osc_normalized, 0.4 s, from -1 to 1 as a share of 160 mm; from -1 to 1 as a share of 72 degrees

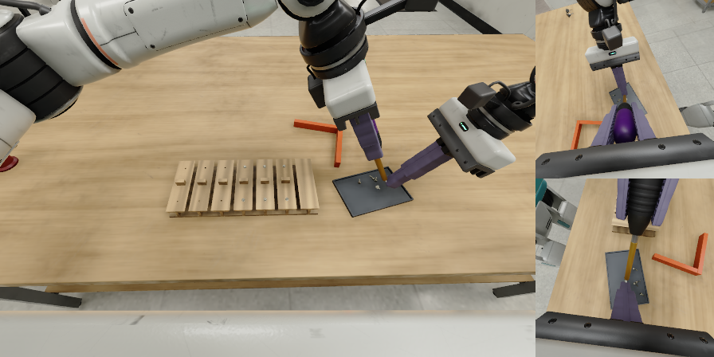R 403 -267 41, 0 40 -92, 100 0 0, 0. L 404 -175 153, 0 -55 -84, -100 7 -5, 31. Base. Camera 142 0 420, 58 0 -82, 0 -100 0

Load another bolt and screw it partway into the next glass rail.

[-0.001, -0.010, -0.004, -0.007, 0.001, -0.001, 0.98, 0.000, 0.009, 0.004, 0.011, -0.061, -0.089, 1.00, 0.000, 0.000, 0.000]
